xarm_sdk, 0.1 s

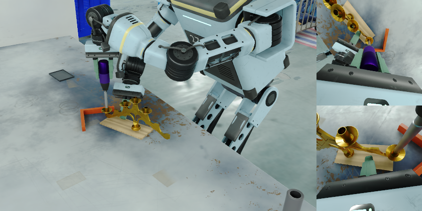R 503 11 787, 52 48 -71, 67 -74 0, 0. L 548 -34 947, 1 0 -100, 87 -50 0, 36. Base. Camera 1000 1012 1442, -48 -73 -48, -84 54 1
right.set_servo_cartesian([503.2, 10.6, 786.7, -179.8, -45.1, 42.2])
right.set_gripper_position(0)
left.set_servo_cartesian([547.9, -34.1, 947.0, 179.8, -0.3, 60.2])
left.set_gripper_position(282)
base.move(0.0, 0.0, 0.0)

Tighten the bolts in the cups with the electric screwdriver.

right.set_servo_cartesian([503.5, 10.5, 786.4, -179.7, -45.1, 42.1])
left.set_servo_cartesian([547.9, -34.1, 947.3, 180.0, -0.2, 60.2])
left.set_gripper_position(2)
